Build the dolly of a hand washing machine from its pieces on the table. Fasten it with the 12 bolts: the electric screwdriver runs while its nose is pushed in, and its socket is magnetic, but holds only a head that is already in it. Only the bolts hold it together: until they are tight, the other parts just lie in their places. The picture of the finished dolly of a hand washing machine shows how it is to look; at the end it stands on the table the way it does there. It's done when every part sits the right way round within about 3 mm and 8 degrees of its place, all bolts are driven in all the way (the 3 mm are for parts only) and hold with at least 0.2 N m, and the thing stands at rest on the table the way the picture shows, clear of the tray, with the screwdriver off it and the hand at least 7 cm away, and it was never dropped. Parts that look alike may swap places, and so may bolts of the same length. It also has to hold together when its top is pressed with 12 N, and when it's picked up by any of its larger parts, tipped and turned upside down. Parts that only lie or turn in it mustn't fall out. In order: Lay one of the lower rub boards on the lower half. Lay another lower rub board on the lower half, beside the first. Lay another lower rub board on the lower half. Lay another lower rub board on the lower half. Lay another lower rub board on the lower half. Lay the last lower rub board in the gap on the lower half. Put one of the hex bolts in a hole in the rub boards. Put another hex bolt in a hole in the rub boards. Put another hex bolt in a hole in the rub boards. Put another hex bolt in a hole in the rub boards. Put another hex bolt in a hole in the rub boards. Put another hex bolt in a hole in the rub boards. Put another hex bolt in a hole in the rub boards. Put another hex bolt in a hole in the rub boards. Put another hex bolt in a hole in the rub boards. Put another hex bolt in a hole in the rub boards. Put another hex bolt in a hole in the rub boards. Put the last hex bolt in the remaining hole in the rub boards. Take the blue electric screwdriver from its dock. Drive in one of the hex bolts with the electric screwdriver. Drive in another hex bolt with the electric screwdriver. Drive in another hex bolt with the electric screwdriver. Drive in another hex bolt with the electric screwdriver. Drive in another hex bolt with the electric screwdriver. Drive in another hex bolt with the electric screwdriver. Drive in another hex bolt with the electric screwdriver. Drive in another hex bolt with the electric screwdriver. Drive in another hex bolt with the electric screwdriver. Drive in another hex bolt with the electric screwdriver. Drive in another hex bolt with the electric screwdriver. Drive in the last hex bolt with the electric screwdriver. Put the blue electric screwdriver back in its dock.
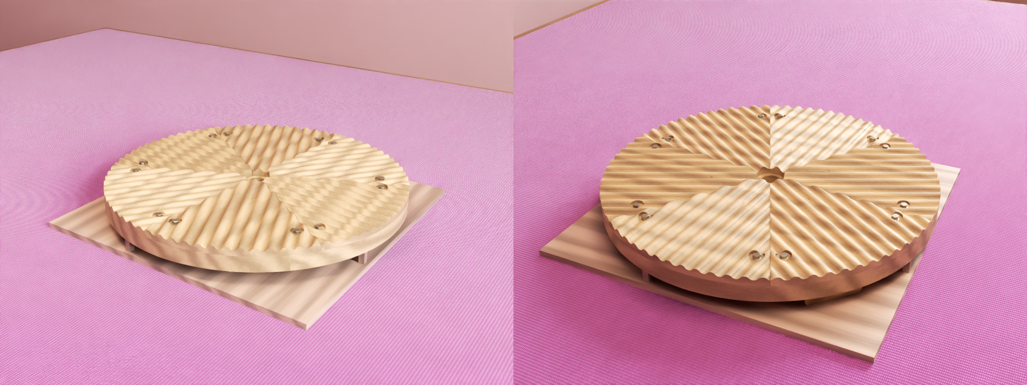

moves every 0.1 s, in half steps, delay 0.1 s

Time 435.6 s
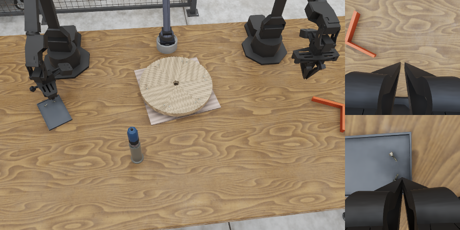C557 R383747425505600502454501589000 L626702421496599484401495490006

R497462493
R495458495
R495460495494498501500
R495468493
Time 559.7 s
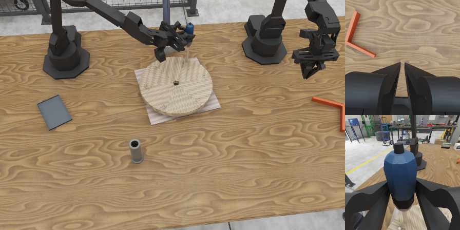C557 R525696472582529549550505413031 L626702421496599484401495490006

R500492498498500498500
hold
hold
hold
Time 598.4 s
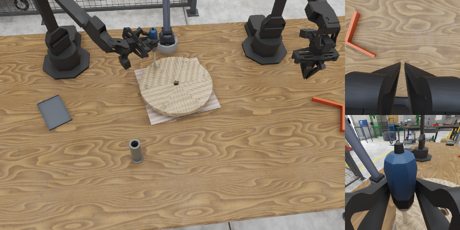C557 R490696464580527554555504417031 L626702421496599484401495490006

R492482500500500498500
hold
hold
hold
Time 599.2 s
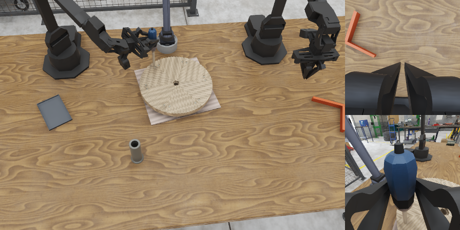C557 R489696464579527554555504417031 L626702421496599484401495490006

R511488496
R515488497499502496500
R515486497
R506482501
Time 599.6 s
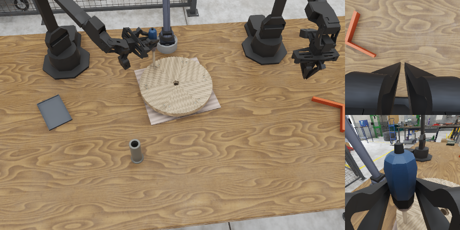C557 R490696464580527554555504417031 L626702421496599484401495490006

R499480504501500496500
R500484498499500496500
R501488494
R502488490497500495500
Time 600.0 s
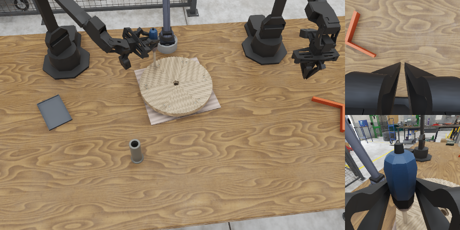C557 R490696464580527554555504417031 L626702421496599484401495490006

R500488490
R497484495
R494482499
R491480502499502496500
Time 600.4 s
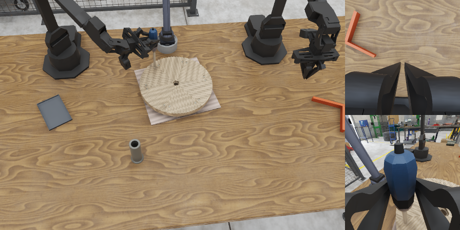C557 R490696464579527554555504417031 L626702421496599484401495490006

hold
hold
R496482501
hold
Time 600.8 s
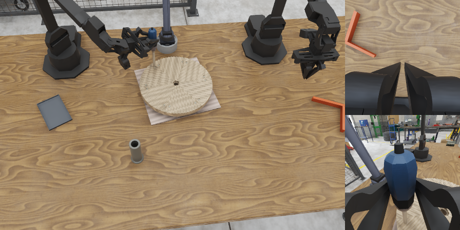C557 R489696464580527554555503417031 L626702421496599484401495490006

hold
hold
hold
R502484500
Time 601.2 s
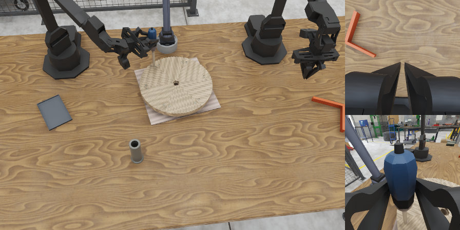C557 R489696465580527554555503417031 L626702421496599484401495490006

R507486497
R513488497
R515488495
R515486497
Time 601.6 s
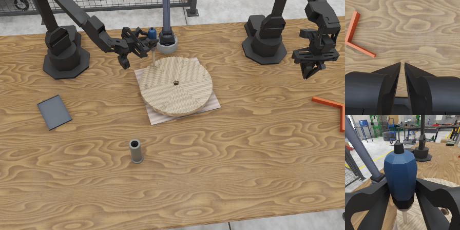C557 R489696464580527554555504417031 L626702421496599484401495490006

R503484503
R500484502500500498500
R498486498
R502488492498500498500
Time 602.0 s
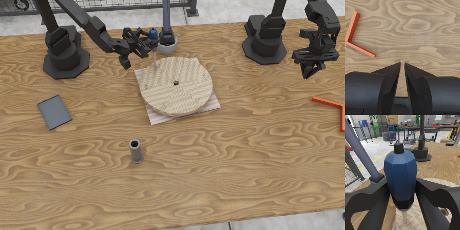C557 R490696464580527554555504416031 L626702421496599484401495490006

R502490488497500495500
R506488489
R510488490
R512488492
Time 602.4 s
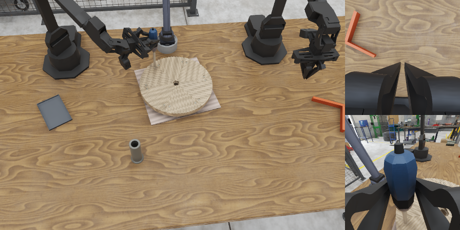C557 R490696464580527554555504417031 L626702421496599484401495490006

R511488496
hold
hold
hold
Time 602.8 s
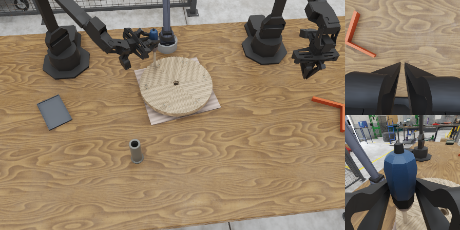C557 R490696464580527554554506416031 L626702421496599484401495490006

hold
hold
hold
hold
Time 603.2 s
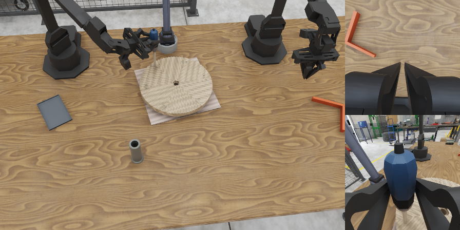C557 R490696464580527554554506416031 L626702421496599484401495490006

hold
R503486503495500493500
R499486504
R499486506
